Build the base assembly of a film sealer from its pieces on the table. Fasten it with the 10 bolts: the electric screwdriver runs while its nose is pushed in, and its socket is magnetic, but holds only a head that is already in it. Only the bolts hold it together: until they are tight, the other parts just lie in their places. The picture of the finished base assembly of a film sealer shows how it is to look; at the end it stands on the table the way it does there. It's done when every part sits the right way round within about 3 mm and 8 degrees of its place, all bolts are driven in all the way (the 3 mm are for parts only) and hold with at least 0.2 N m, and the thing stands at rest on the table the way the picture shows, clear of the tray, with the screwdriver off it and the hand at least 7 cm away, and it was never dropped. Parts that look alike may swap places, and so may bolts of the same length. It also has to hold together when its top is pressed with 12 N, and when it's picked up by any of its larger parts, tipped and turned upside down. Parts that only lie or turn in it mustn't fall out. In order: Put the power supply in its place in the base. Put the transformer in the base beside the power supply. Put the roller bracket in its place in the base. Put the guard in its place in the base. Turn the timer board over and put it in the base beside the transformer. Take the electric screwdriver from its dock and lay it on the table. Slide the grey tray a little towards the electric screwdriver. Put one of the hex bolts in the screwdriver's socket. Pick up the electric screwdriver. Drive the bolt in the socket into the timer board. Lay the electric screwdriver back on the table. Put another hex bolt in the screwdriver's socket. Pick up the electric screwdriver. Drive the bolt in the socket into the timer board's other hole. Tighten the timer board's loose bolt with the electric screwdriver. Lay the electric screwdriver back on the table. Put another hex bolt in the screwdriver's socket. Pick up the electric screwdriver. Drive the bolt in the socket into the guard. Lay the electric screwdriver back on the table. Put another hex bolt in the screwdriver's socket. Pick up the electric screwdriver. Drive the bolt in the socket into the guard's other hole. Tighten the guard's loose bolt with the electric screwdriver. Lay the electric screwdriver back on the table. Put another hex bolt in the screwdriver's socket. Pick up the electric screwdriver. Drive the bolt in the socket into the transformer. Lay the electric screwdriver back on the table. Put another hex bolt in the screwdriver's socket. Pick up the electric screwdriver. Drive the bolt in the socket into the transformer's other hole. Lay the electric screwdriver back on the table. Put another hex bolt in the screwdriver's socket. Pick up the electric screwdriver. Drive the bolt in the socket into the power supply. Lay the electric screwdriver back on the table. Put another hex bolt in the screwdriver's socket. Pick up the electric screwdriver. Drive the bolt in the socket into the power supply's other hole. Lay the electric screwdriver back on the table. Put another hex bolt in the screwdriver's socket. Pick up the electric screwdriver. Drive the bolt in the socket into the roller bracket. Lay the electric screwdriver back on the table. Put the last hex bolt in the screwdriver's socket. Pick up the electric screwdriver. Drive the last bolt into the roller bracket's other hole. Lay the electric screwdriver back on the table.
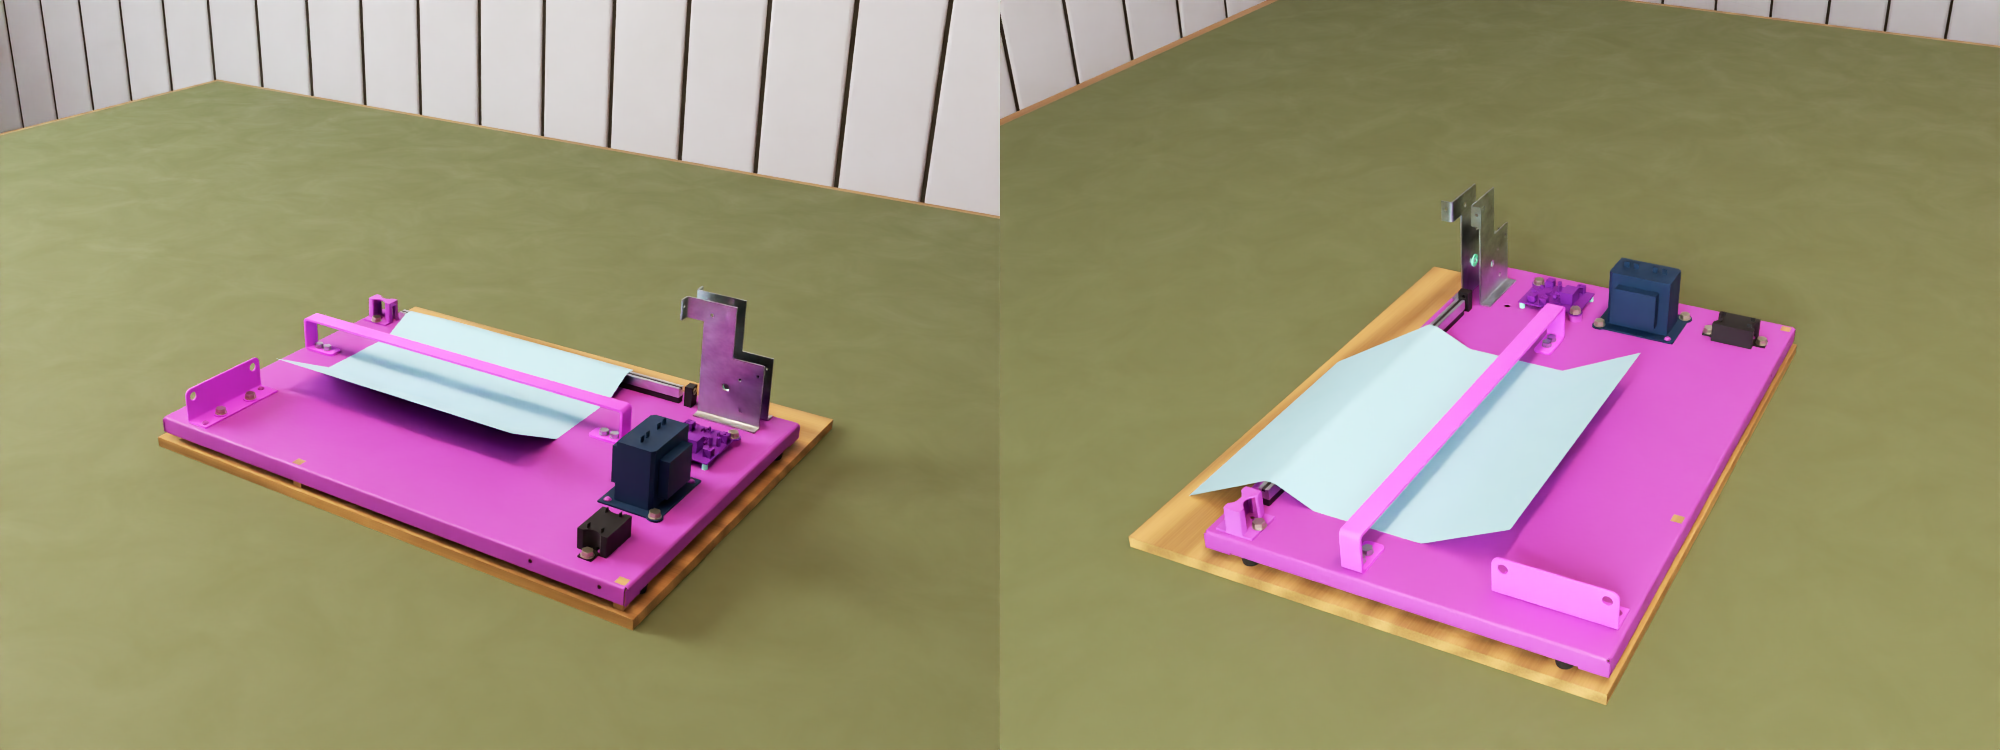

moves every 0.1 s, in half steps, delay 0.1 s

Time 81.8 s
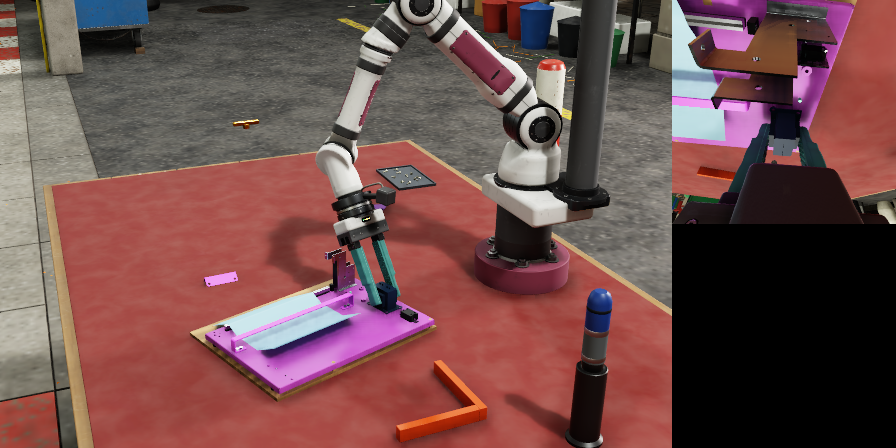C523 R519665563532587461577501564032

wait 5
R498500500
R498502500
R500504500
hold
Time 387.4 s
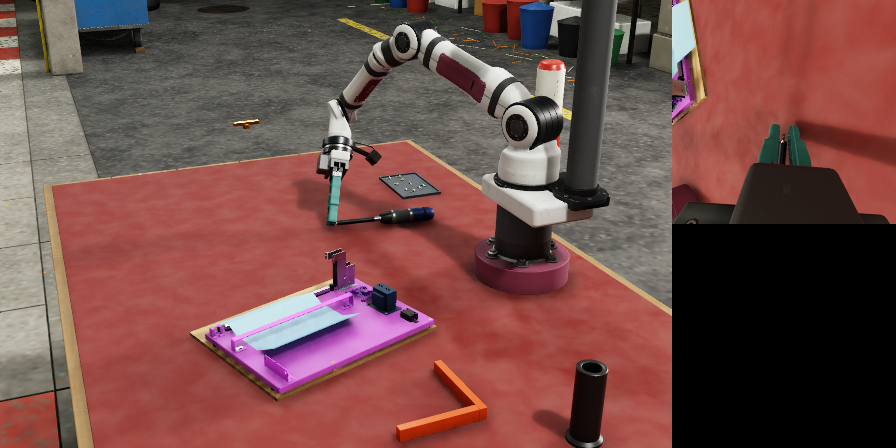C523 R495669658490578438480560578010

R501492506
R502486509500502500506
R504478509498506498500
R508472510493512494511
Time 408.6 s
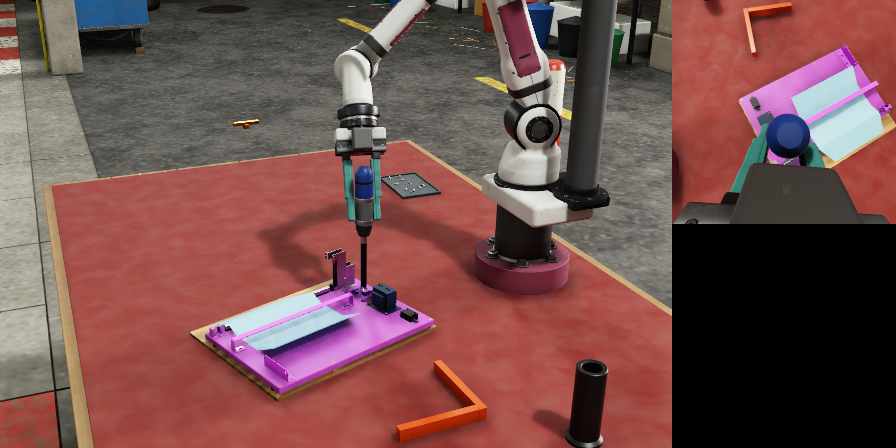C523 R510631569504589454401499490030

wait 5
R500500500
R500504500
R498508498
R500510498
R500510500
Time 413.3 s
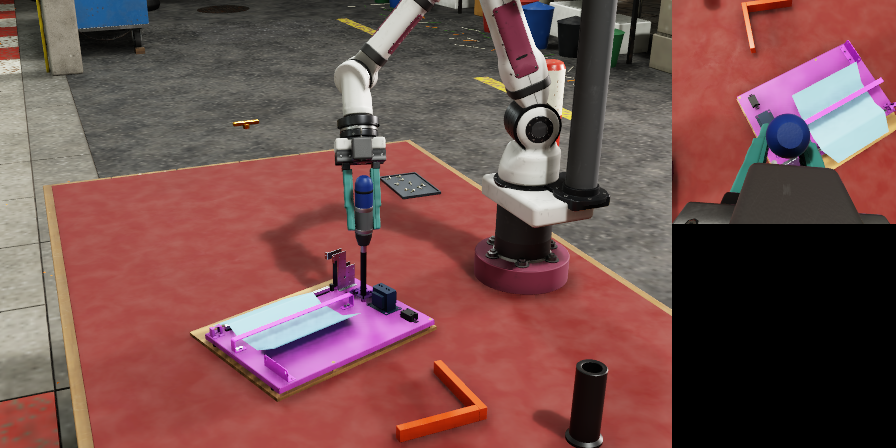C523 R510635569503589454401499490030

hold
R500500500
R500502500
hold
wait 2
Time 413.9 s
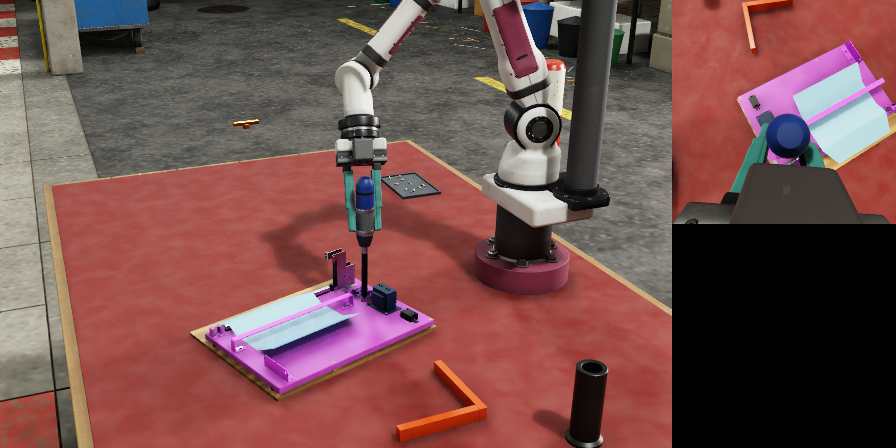C523 R510635569504589454401499490030

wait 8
R498500502
hold
R498500500
hold
R498502500
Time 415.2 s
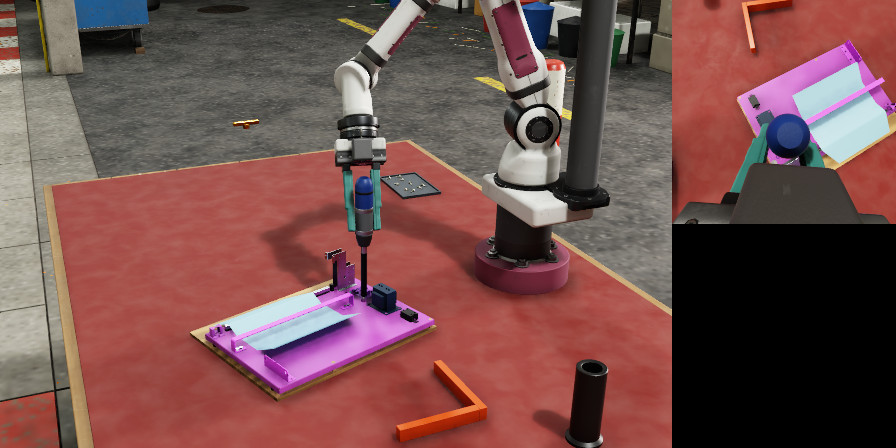C523 R510635569504589454401499490030

R498502500
R498502500
R498502498
R499502496
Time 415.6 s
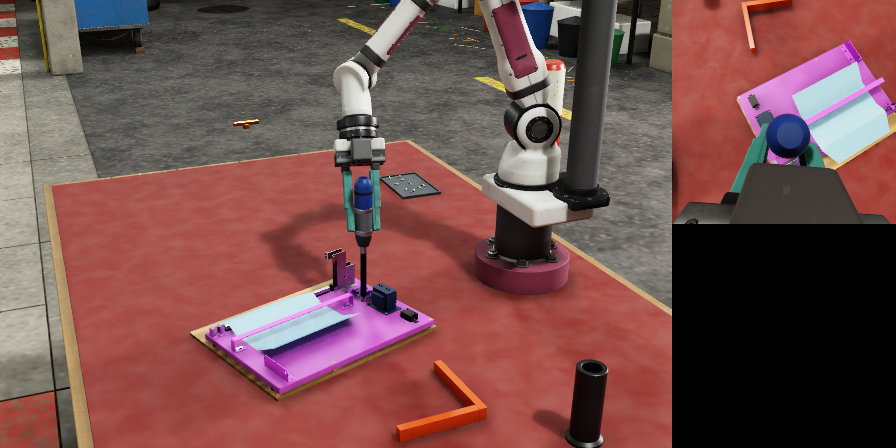C523 R510636569504589454401499490030

hold
R500502498
hold
R502502500
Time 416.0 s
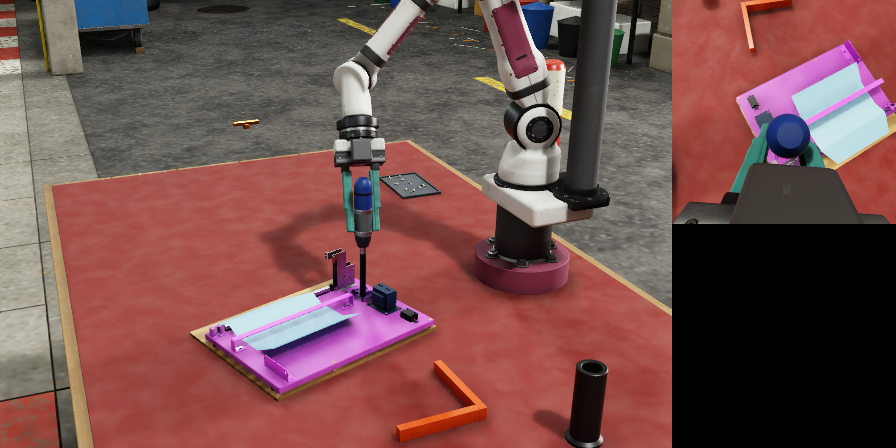C523 R510636568504589454401499490030

hold
R502500500
R502500500
hold
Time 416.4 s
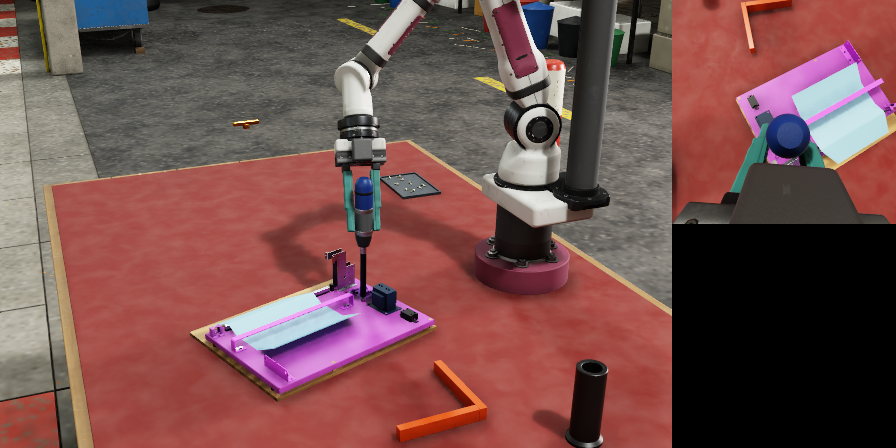C523 R510636569503589454401499490030

R502500500
hold
hold
R498498500
R498500500
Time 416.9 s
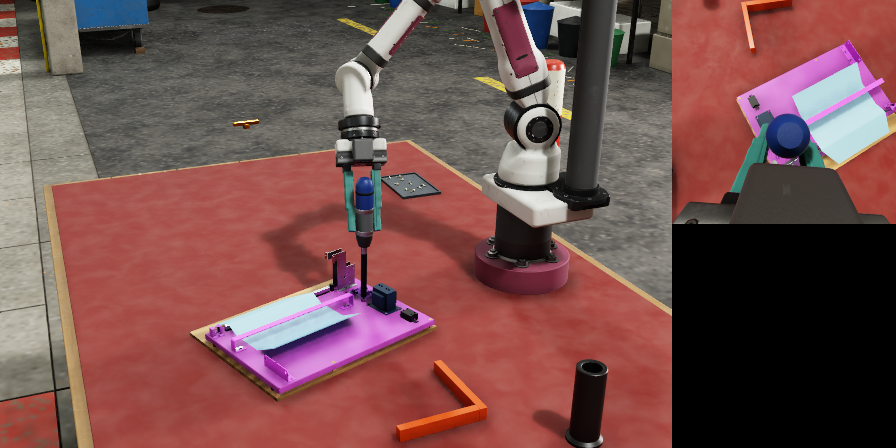C523 R510636569503589454401498490030

R498500500
hold
R500500500
hold
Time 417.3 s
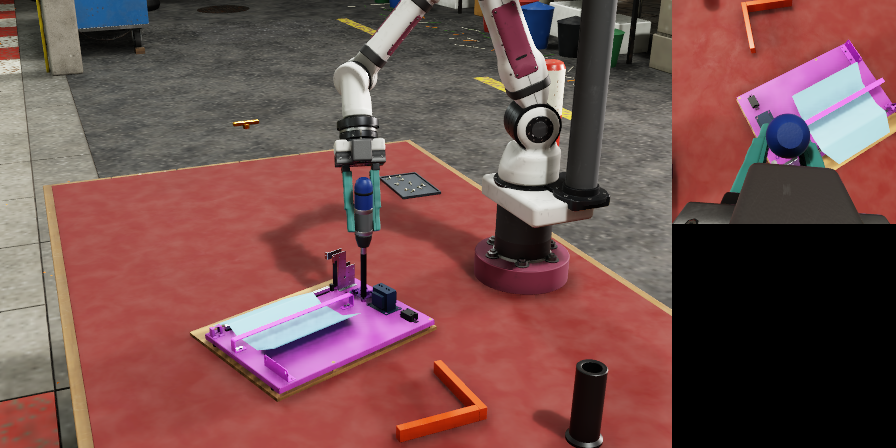C523 R510636569504589454401499490030

hold
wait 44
R500502502
R500504502
R500506502
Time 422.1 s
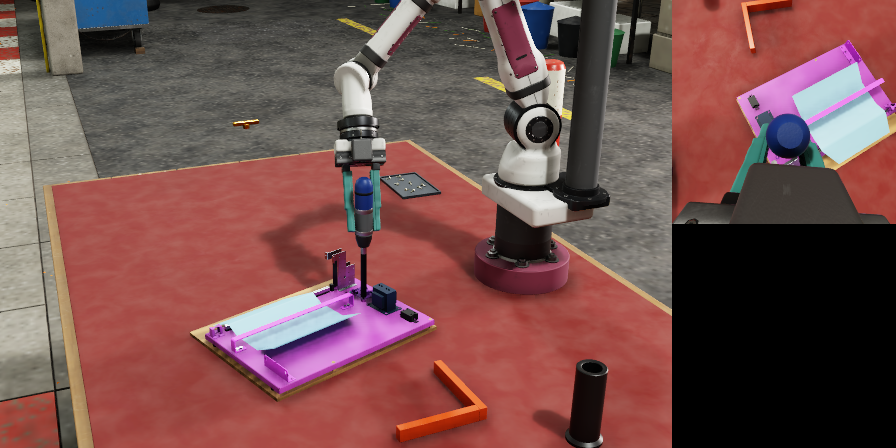C523 R510636569504588453401499490030

R500506500
R500506500
R502508500
hold
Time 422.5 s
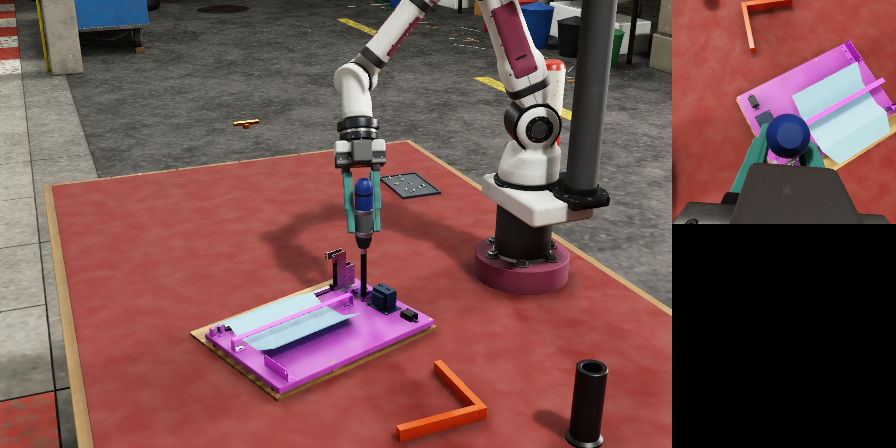C523 R510636569504588453401499490030

hold
hold
hold
hold
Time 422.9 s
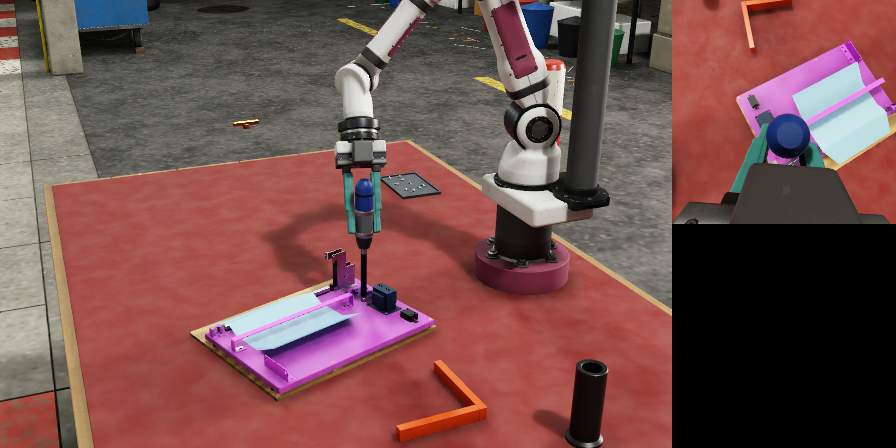C523 R510636569503588453401498490030

hold
hold
hold
hold
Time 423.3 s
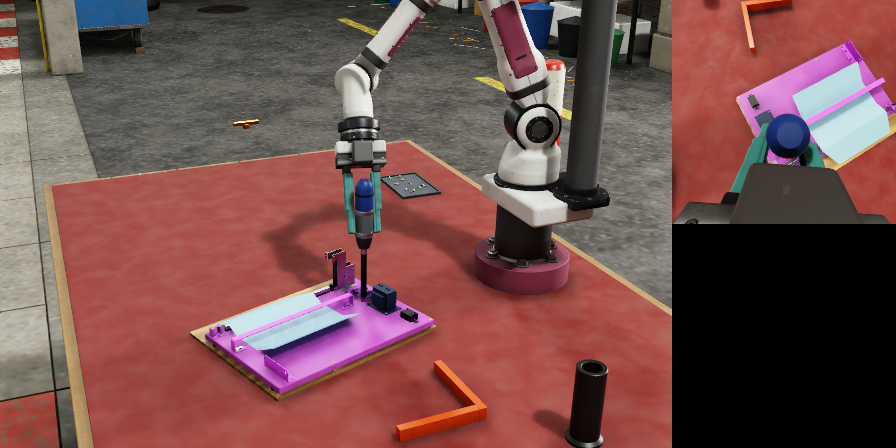C523 R510636569503588453401498490030

hold
hold
hold
hold
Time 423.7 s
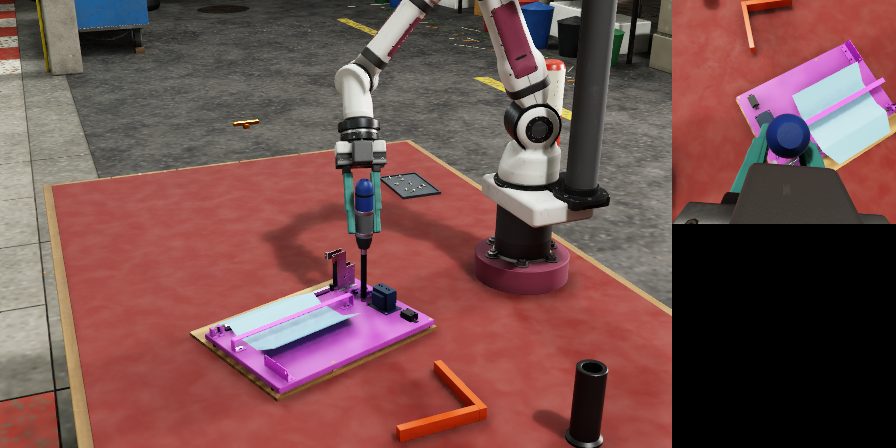C523 R510636569503588453401498490030

hold
hold
hold
hold
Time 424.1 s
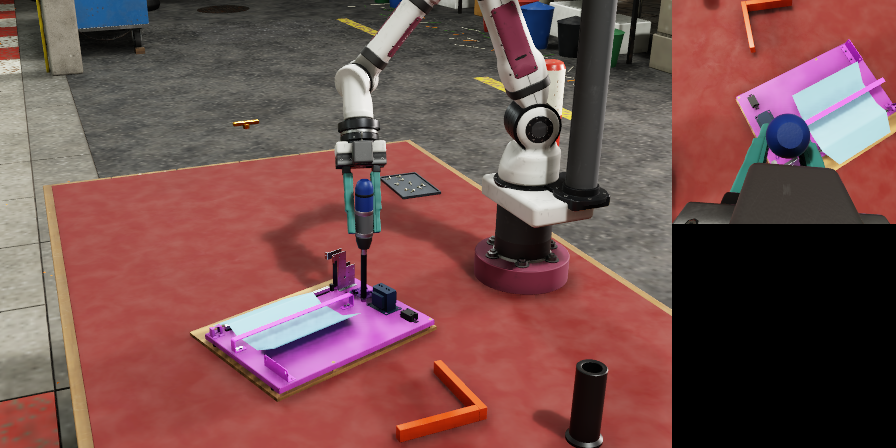C523 R510636569503588453401498490030

hold
R500500500
R500498500
R500498502
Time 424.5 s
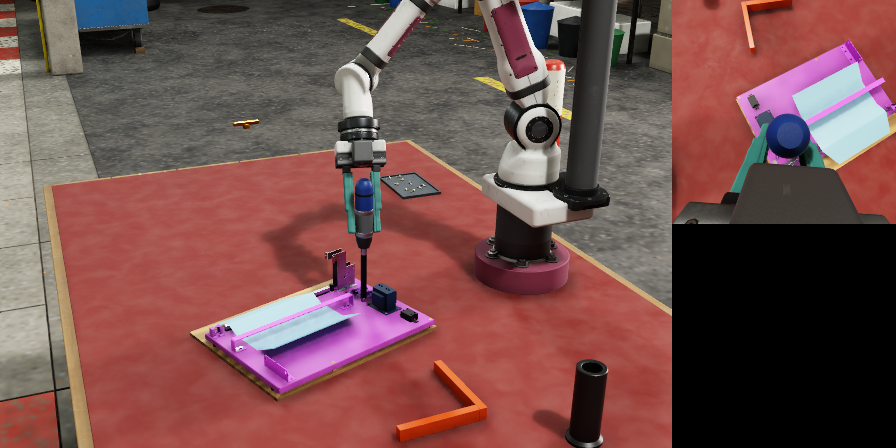C523 R510636569503588453401499490030

hold
hold
R498498500
hold
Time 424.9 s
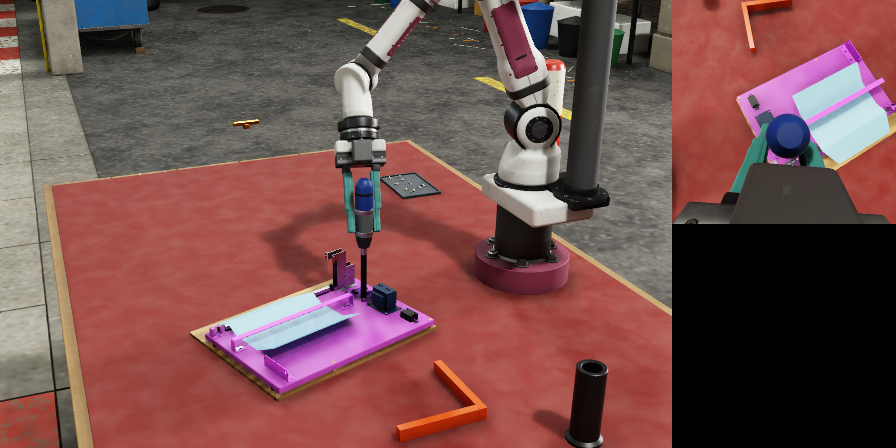C523 R510636569504588453401499490030

hold
R500498502500500500500
hold
hold
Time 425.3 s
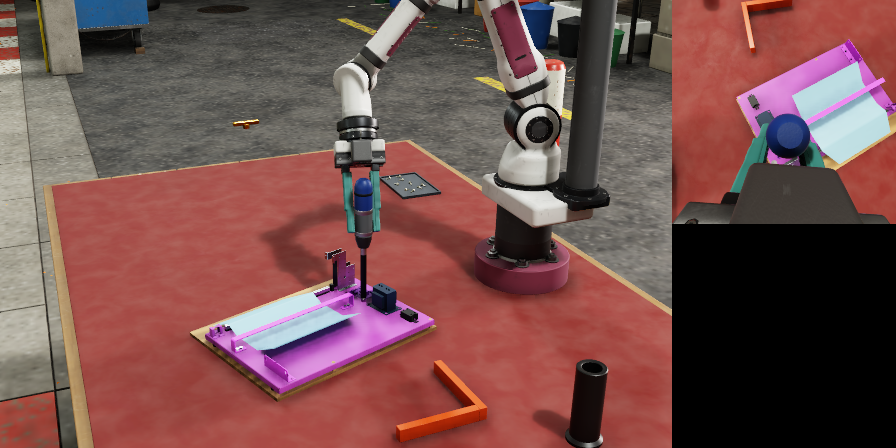C523 R510636569504588453401499490030

hold
hold
hold
hold
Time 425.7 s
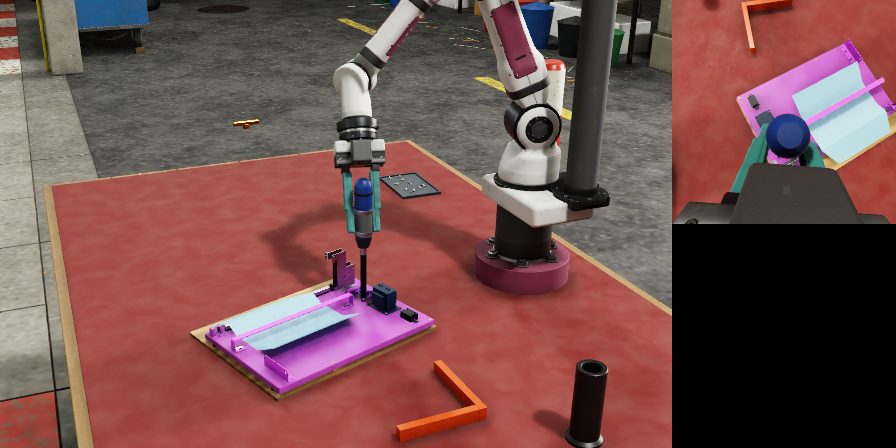C523 R510636569504588453401499490030

hold
hold
hold
hold
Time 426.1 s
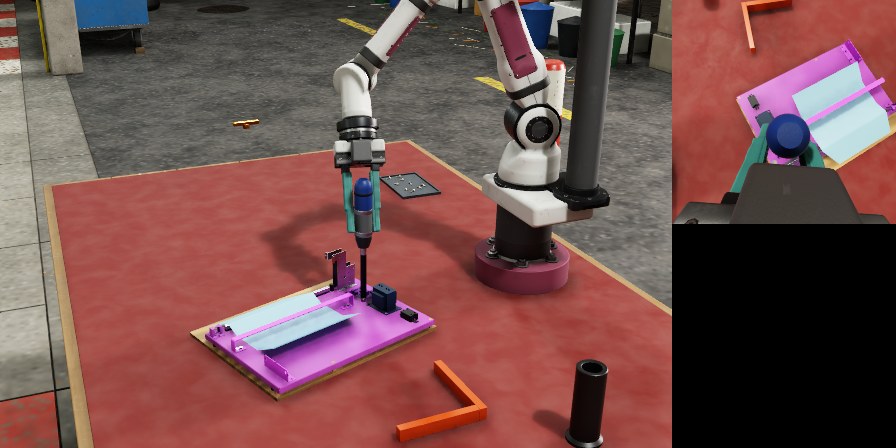C523 R510636569504588453401499490030

hold
hold
R500498500500496500500
R502498498500494500500
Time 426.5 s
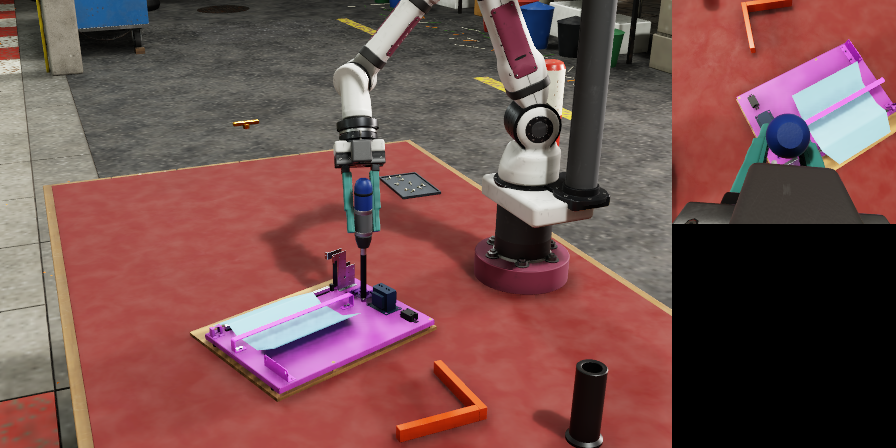C523 R510636569505588453401499489030

R502498498500492500500
R500498500500494500500
hold
hold
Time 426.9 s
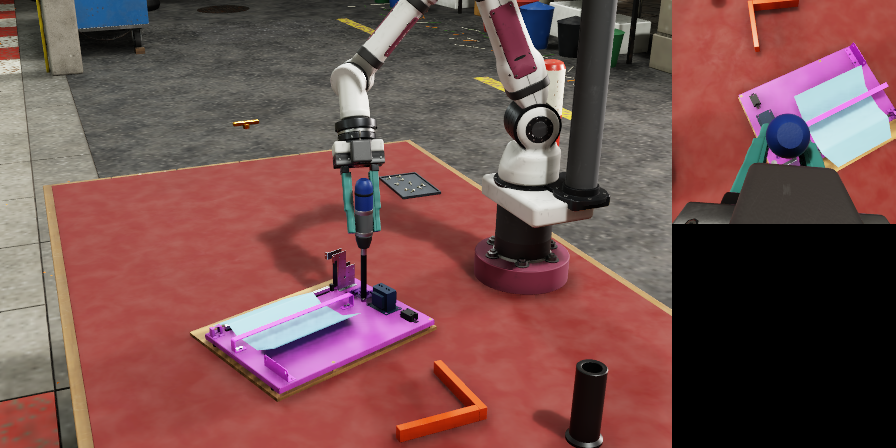C523 R510636569506589454401499485030

R502496500
R502494500
R500490500
R500490500
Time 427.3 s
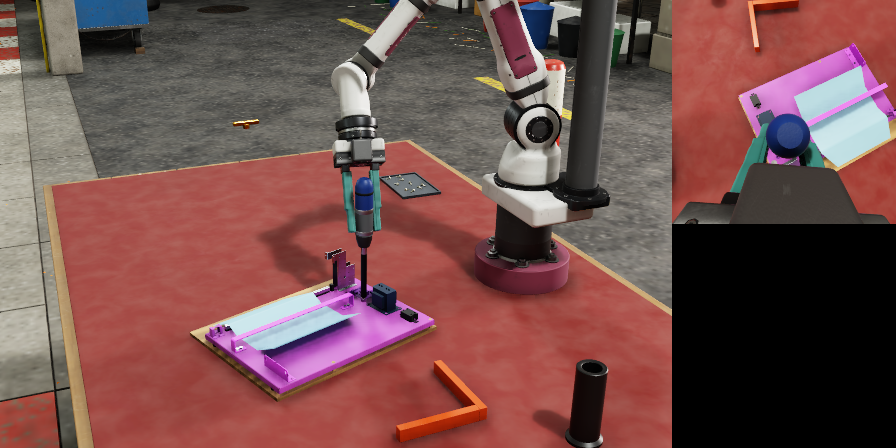C523 R510635569506588454401499485030

hold
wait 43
R500496500
R500492500
R500484500
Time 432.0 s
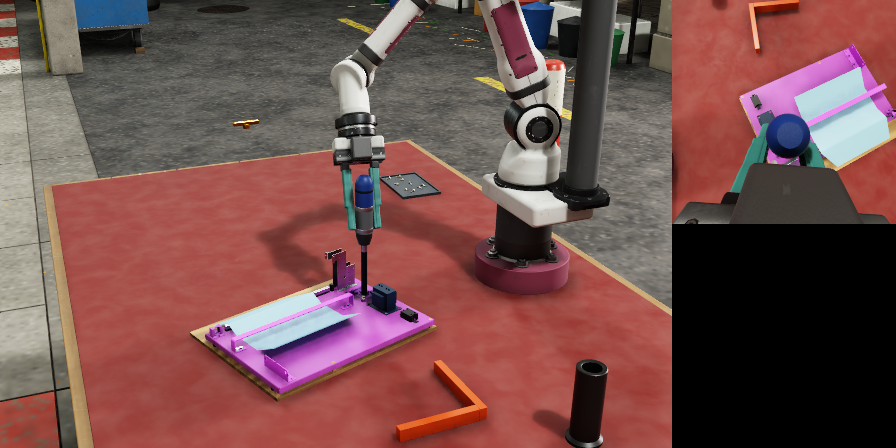C523 R510634569506588454401499485030

R501478504500504498500
R503474513499512494500
R506476522498520489500
R508480530495532483500
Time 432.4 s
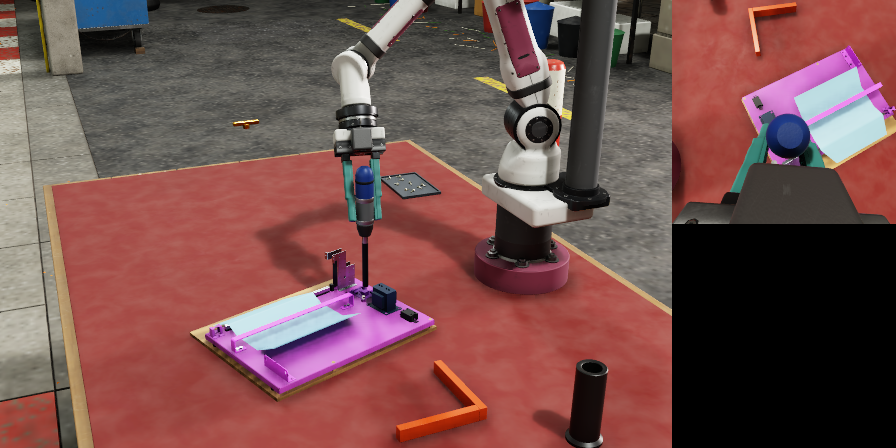C523 R511630571506588453400502491030

R508486540494540478500
R508494549495548476500
R509500553493552472500
R511504553492556470500
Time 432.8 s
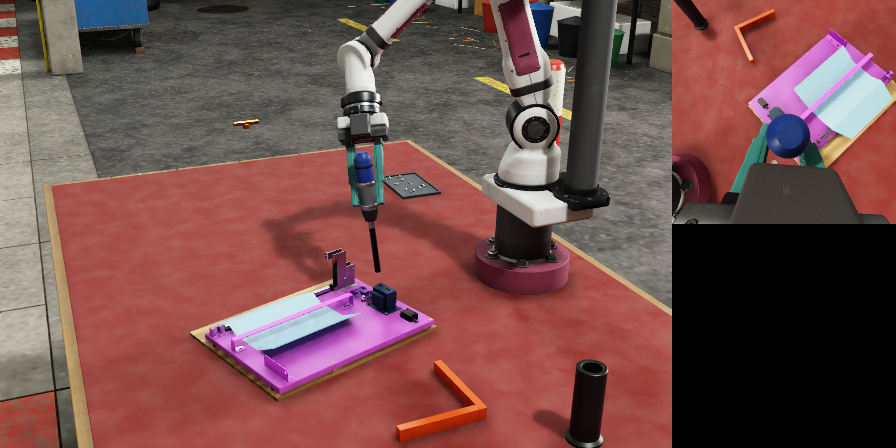C523 R513627581503584446406520526030

R510504551492556470500
R508506549492554470500
R509508547492554470500
R507510546490556469500
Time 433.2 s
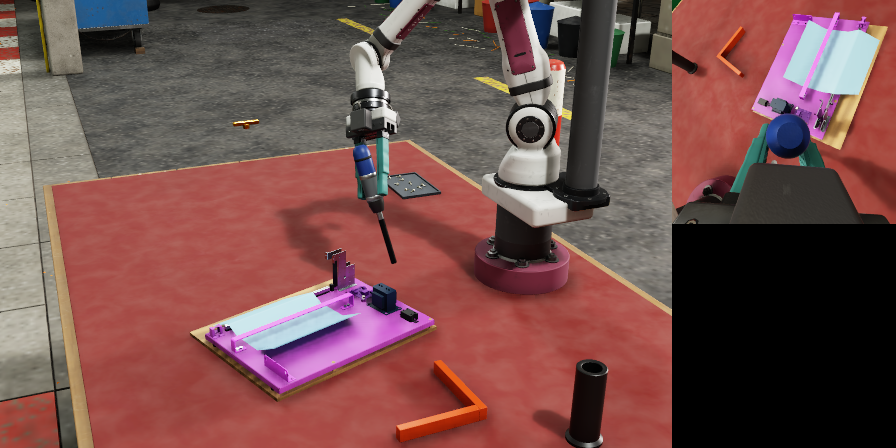C523 R515629591498580440430542558030

R507512546490556471500
R505514544488554471500
R505514544488554471500
R505514544486554470500
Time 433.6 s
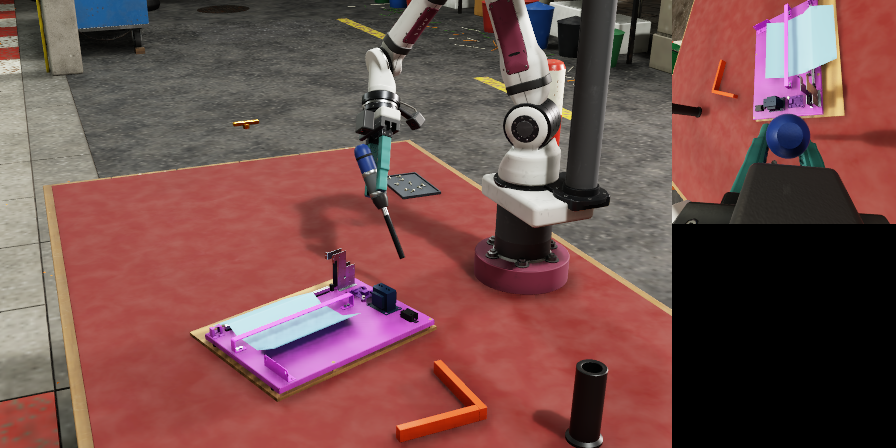C523 R516631600490576435463557573030

R507514544486554470500
R510514543484554470500
R510514541481554472500
R508514540481554472500
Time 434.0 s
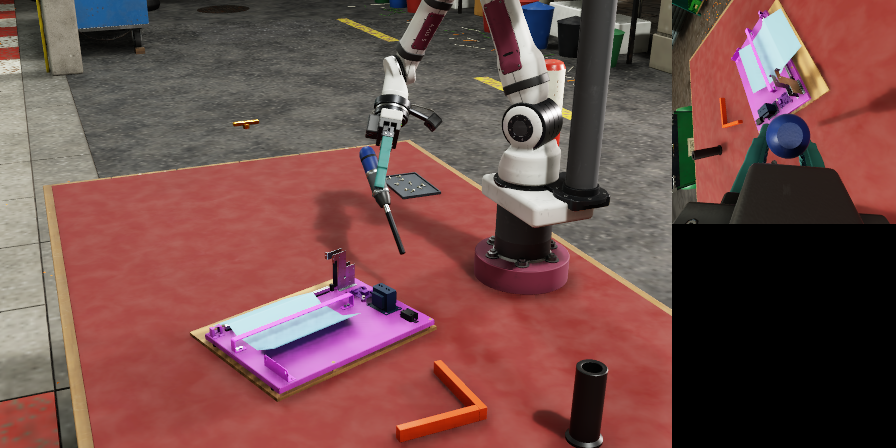C523 R518634609478570432506570571030

R506516540481552472500
R508516542479552471500
R509516545477554473500
R508518542477554475500
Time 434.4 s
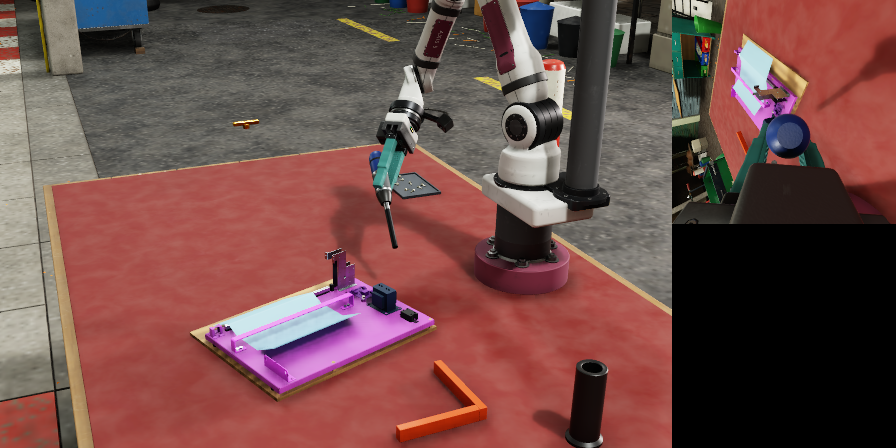C523 R519637618466565433544575550030

R508522542475552474500
R505522544475552474500
R503522544472552476500
R503524544472552478500
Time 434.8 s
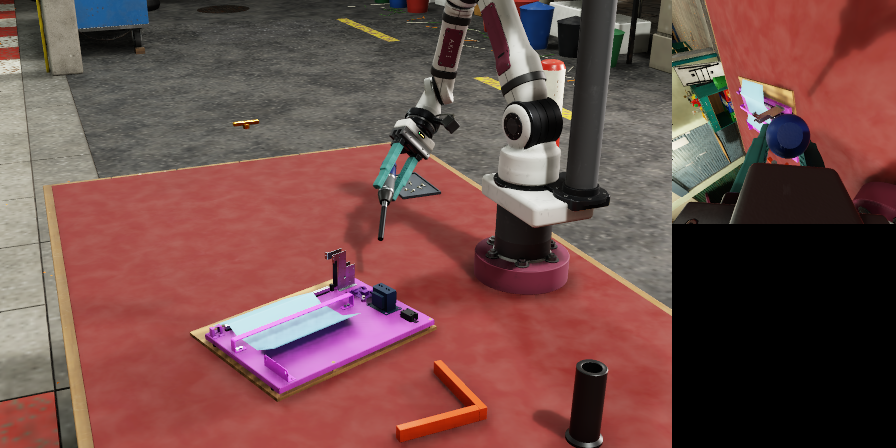C523 R520641627451560437570570513030

R505524544472552478500
R505526546470550479500
R506526548469550481500
R508526549467552481500
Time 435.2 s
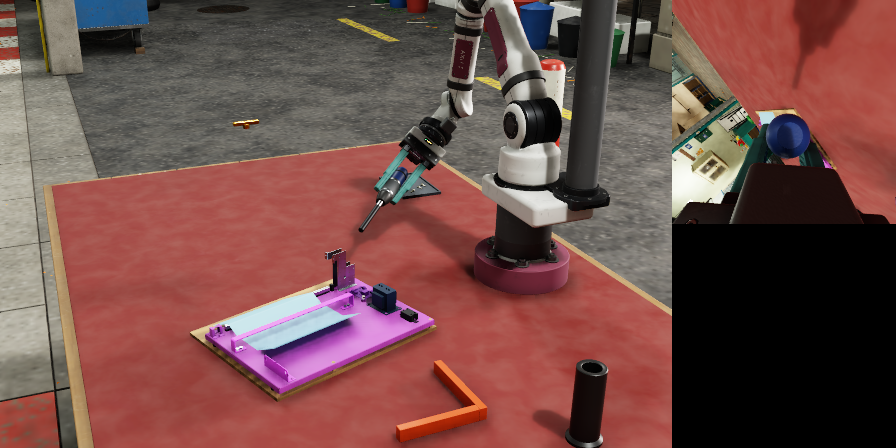C523 R522647638436554446576555465030

R508526549467552481500
R508528551467550483500
R508532553466550485500
R507534555464550486500
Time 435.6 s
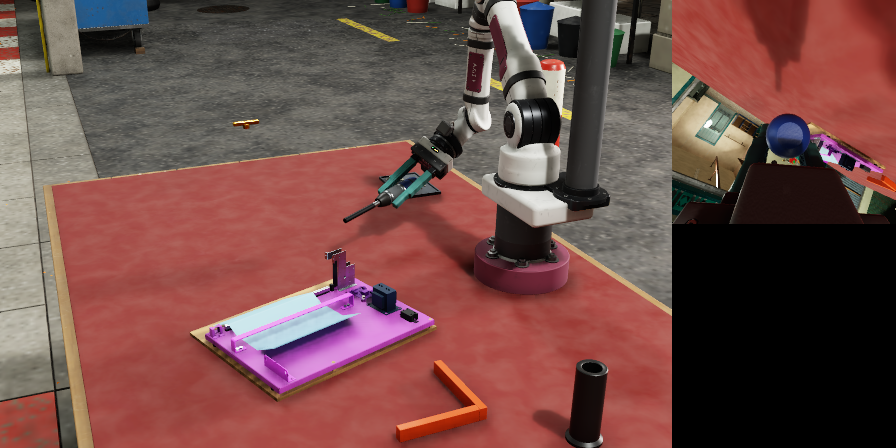C523 R523652647425551457563536431030

R507534555466548489500
R508534553467544491500
R506536550471540492500
R504538542479532494500
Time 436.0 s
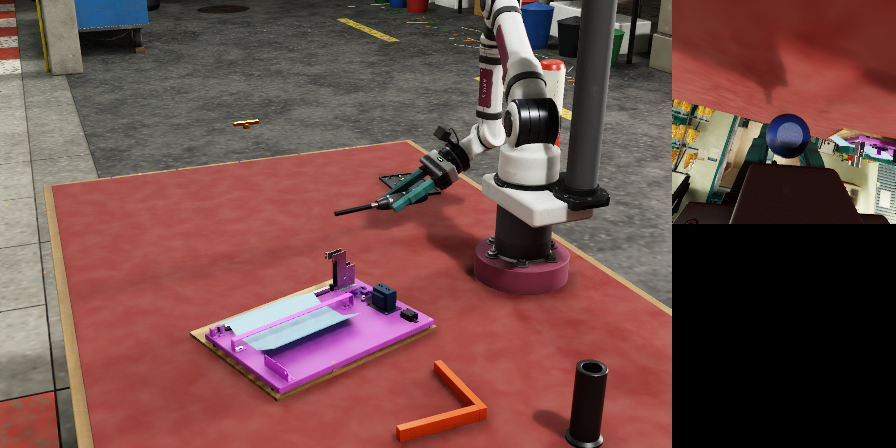C523 R525660659416547472537511408030

R502536531484522497500
R502532519490512498500
R502526511496506497500
R501520504
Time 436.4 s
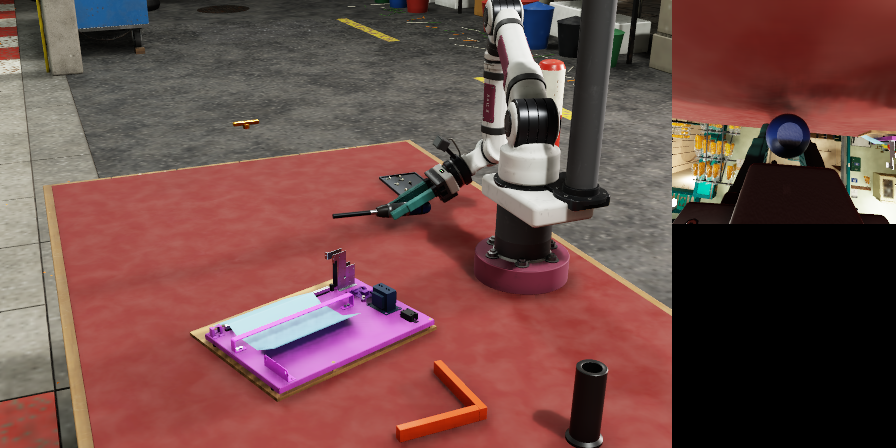C523 R525668665414547479524500403030

R500514502
R500510502
hold
hold
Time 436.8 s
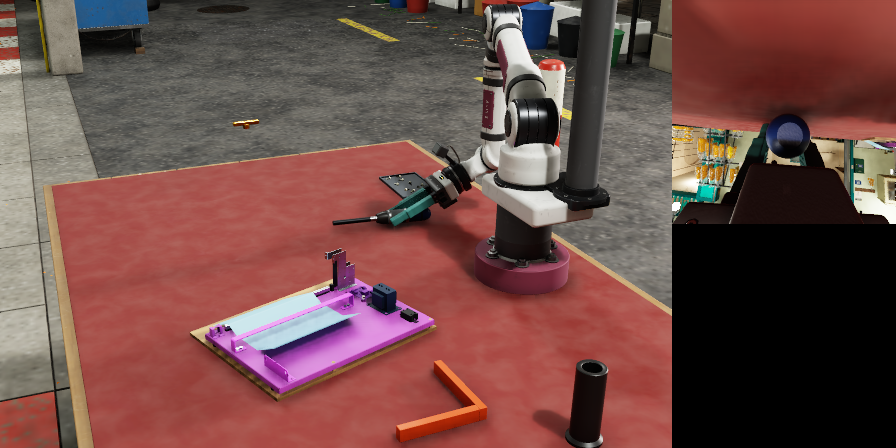C523 R525670665414547479524500403030

hold
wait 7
R500500500500500502514
R500500500500500502504
R500500500
